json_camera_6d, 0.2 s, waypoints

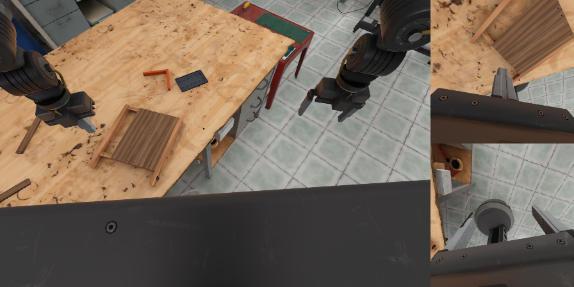R 325 -89 565, 0 43 90, 98 17 -8, 110. L -373 -45 552, 0 44 90, 95 -27 13, 0. Base. Camera 720, 0 -44 -90
{"right": {"position": [0.325, -0.089, 0.565], "rotation": [0.193, -0.883, 0.427, 0.981, 0.175, -0.082], "gripper": 0.110}, "left": {"position": [-0.373, -0.045, 0.552], "rotation": [-0.303, -0.855, 0.422, 0.953, -0.271, 0.135], "gripper": 0.000}, "base": [0.000, 0.000, 0.000]}

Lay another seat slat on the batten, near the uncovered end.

{"right": {"position": [0.324, -0.089, 0.565], "rotation": [0.193, -0.884, 0.427, 0.981, 0.175, -0.083], "gripper": 0.110}, "left": {"position": [-0.399, -0.032, 0.558], "rotation": [-0.236, -0.871, 0.430, 0.972, -0.211, 0.105], "gripper": 0.000}, "base": [0.000, 0.000, 0.000]}
